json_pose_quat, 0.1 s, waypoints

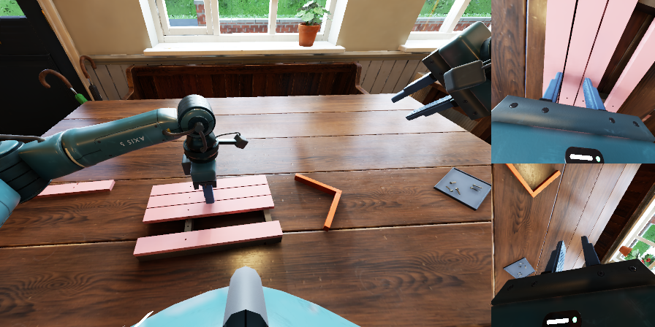R 450 -297 277, 63 12 -76, 56 61 56, 32. L 432 90 55, 0 0 -100, -99 -14 0, 40. Base. Head 0 42. Camera 113 0 435, 74 0 -67, 0 -100 0
{"right": {"position": [0.450, -0.297, 0.277], "rotation": [0.280, 0.396, 0.852, 0.199], "gripper": 0.032}, "left": {"position": [0.432, 0.090, 0.055], "rotation": [0.003, -0.754, 0.657, 0.001], "gripper": 0.040}, "base": [0.000, 0.000, 0.000], "head": [0.000, 0.732]}

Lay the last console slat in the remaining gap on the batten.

{"right": {"rotation": [0.281, 0.394, 0.851, 0.201]}, "left": {"position": [0.430, 0.109, 0.094], "rotation": [0.003, -0.754, 0.657, -0.001], "gripper": 0.048}, "head": [0.000, 0.735]}
